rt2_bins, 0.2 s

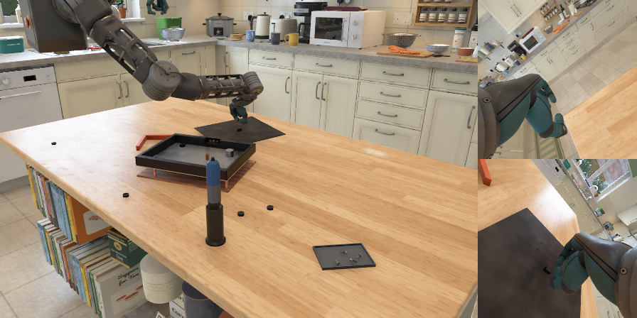R 591 -265 48, 25 10 -96, -3 100 9, 0, tips 18 36 103, 20 55 103, 6 43 71, -10 40 63. L 509 332 444, 0 0 -100, -99 -17 0, 16, tips 17 -25 107, 17 -68 107, 6 -43 74, -10 -41 66. Base. Camera -241 -1556 521, 50 78 -38, 84 -54 -1

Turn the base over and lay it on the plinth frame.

0 128 128 125 128 128 128 228 128 128 128 128 128 128 128 128 128 128 128 128 128 128 128 128 128 128 213 128 128 128 128 128 128 128 128 128 128 128 128 128 128 128
